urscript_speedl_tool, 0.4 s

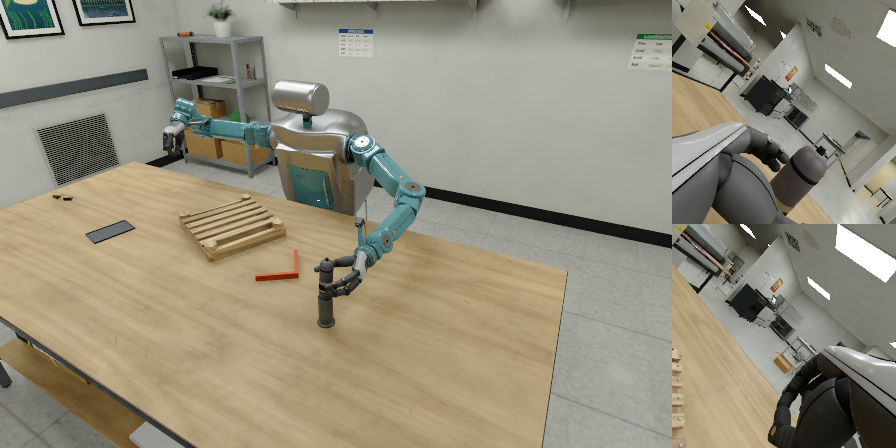R -601 499 1403, -8 90 -42, -16 -43 -89, 0, tips 17 41 107, 20 51 108, 7 45 63. L -41 618 824, -94 7 -34, -34 0 94, 74, tips 15 -2 124, 24 -91 125, 7 -91 125. Base. Camera 761, -1 49 87, 100 2 0

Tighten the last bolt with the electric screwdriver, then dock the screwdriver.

speedl(in_tool([0.000, 0.000, 0.000, 0.00, 0.00, 0.00]), a=5) # right
rq_move(255) # right
set_thumb([0.000, 0.000, 0.000]) # right
set_index([0.000, 0.000, 0.000]) # right
set_middle([0.000, 0.000, 0.000]) # right
speedl(in_tool([-0.001, 0.000, -0.029, 0.00, 0.00, 0.00]), a=5) # left
rq_move(56) # left
set_thumb([0.000, 0.000, 0.000]) # left
set_index([0.000, 0.000, 0.000]) # left
set_middle([0.000, 0.000, 0.000]) # left
set_base([0.000, 0.000, 0.000])
